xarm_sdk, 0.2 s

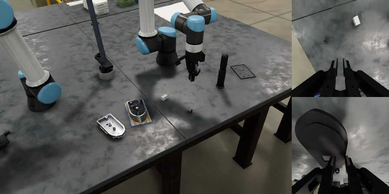R 280 -707 59, -13 48 -87, -97 -26 0, 24. L 501 277 171, 0 0 -100, -97 26 0, 14. Camera 1306 -400 865, -70 36 -62, 49 87 -5
right.set_servo_cartesian([280.2, -707.4, 58.5, 179.7, 29.7, -75.2])
right.set_gripper_position(242)
left.set_servo_cartesian([501.2, 276.5, 170.7, 179.8, -0.2, -104.9])
left.set_gripper_position(135)

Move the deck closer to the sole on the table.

right.set_servo_cartesian([280.7, -685.9, 77.9, 181.2, 28.0, -69.7])
right.set_gripper_position(2)
left.set_servo_cartesian([501.2, 276.5, 170.8, 179.8, -0.2, -104.9])
